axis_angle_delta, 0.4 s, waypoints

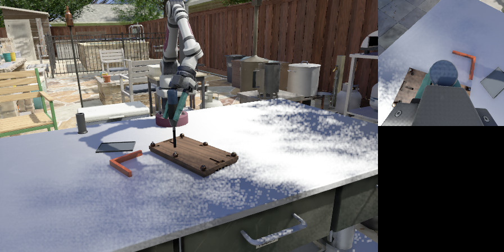R 475 -169 180, 30 -49 -82, -86 -52 0, 34. Camera 1343 -471 444, -88 37 -31, 40 92 -3

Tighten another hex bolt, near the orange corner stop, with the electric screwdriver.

position: 0.0 0.0 -0.4; rotation: 0.01 0.97 -0.25 0.1; gripper: 0.0
